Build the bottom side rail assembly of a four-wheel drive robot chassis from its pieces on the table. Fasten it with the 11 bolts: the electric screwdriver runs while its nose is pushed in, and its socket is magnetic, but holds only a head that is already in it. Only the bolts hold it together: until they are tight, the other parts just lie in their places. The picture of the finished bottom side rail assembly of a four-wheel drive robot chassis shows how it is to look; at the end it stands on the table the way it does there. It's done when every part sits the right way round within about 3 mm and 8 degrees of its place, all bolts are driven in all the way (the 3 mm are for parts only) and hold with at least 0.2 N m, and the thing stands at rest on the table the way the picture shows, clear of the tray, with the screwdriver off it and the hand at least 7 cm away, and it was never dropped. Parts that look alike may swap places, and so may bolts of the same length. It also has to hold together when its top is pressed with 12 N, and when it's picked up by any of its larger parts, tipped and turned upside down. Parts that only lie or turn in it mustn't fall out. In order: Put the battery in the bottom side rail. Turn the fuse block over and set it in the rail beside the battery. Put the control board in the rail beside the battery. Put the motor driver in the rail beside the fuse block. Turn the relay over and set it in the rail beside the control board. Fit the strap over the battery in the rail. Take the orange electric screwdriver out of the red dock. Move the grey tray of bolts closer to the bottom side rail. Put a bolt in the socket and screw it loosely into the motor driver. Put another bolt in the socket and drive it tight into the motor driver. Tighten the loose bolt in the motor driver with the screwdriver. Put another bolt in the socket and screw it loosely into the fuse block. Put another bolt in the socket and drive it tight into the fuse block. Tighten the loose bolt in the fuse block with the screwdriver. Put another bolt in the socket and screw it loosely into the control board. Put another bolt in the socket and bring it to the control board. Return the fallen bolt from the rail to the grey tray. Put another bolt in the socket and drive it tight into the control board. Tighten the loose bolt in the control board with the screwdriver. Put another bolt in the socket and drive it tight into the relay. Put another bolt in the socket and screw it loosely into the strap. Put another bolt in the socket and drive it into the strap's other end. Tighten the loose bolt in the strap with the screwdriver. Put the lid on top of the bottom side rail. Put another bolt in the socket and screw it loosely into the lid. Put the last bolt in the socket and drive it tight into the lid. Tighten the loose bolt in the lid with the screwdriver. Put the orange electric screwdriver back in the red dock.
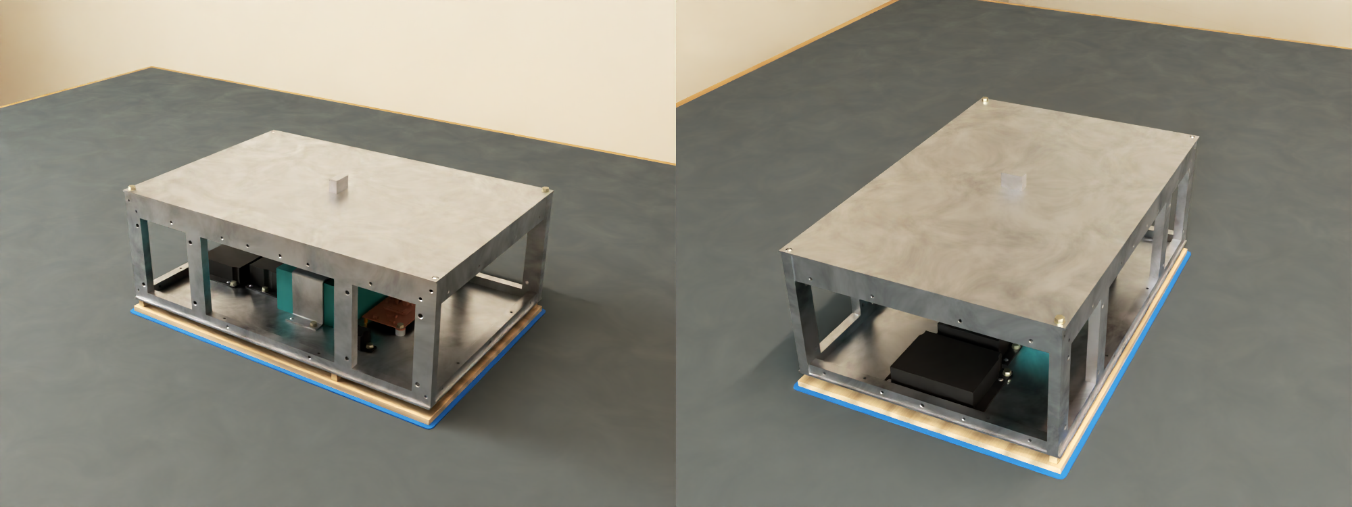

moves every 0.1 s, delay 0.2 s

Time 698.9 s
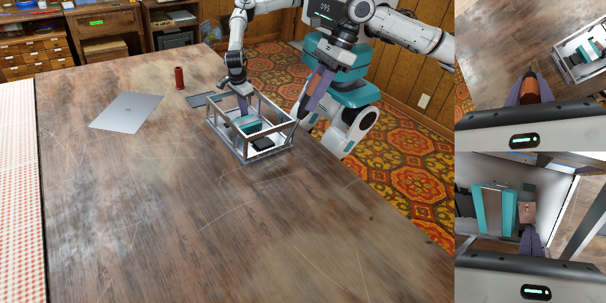C540 R516682528519598511449501586001e515595592 L552616440464592481485514598034e647580443

hold
hold
hold
hold
hold
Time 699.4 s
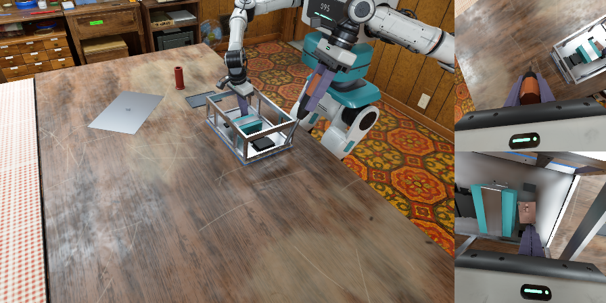C540 R516682528519598511449501586001e515595592 L552616440464592481485514598034e647580443

hold
hold
hold
hold
